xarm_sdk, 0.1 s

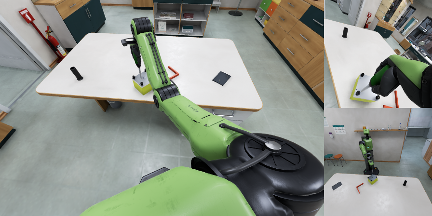R 718 -124 1036, 0 -1 -100, 100 9 0, 28, tips 15 24 124, 24 67 125, 5 67 125, -10 43 56. Base. Head -22 56. Camera 117 -27 1435, 52 -21 -83, -38 -93 0
arm.set_servo_cartesian([717.7, -123.6, 1035.6, -179.8, 0.4, 95.0])
arm.set_gripper_position(247)
arm.move_thumb(15.0, 24.0, 124.2)
arm.move_index(23.9, 67.1, 125.3)
arm.move_middle(5.4, 66.7, 125.1)
arm.move_ring(-9.9, 42.8, 55.7)
base.move(0.0, 0.0, 0.0)
head.move(-22.1, 56.0)

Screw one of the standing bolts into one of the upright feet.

arm.set_servo_cartesian([718.0, -120.5, 1038.5, -179.8, 0.4, 95.0])
arm.set_gripper_position(114)
arm.move_thumb(18.0, 56.0, 112.3)
arm.move_index(21.4, 50.0, 119.3)
arm.move_middle(6.0, 51.6, 119.0)
arm.move_ring(-9.9, 42.5, 55.8)
head.move(-22.0, 55.8)
